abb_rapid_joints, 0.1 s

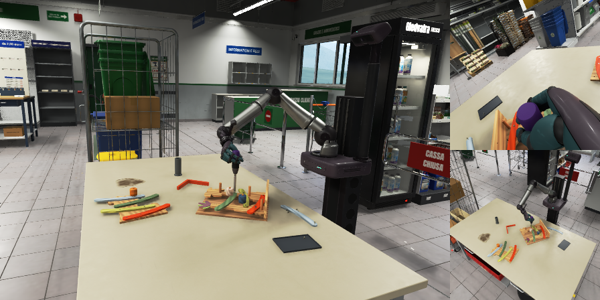R joints 41 55 32 78 42 70 -47, 573 17 205, -44 75 -50, 87 49 -3, 2, tips 14 38 123, 24 55 124, 6 55 124, -10 44 56, -22 42 51. Torso joints 643. Base. Camera 1203 1310 573, -38 -90 -22, -92 39 3
MoveAbsJ [40.8,55.2,31.6,78.0,42.0,69.5,-47.4], vmax, fine, tool0;
g_MoveTo 2.3;
Set_thumb [14.3,38.0,123.4];
Set_index [23.7,55.3,124.0];
Set_middle [6.1,55.1,123.8];
Set_ring [-10.3,43.8,56.1];
Set_little [-21.7,41.5,51.0];
Set_torso [642.7];
Set_base [0.0,0.0,0.0];

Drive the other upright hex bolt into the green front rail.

MoveAbsJ [40.9,54.9,31.7,78.0,42.0,69.7,-47.2], vmax, fine, tool0;
g_MoveTo 0.0;
Set_thumb [13.7,45.3,121.2];
Set_index [23.2,52.7,123.1];
Set_middle [5.9,52.5,121.8];
Set_ring [-10.6,42.5,55.6];
Set_little [-20.9,40.7,51.8];
Set_base [0.0,0.2,0.0];
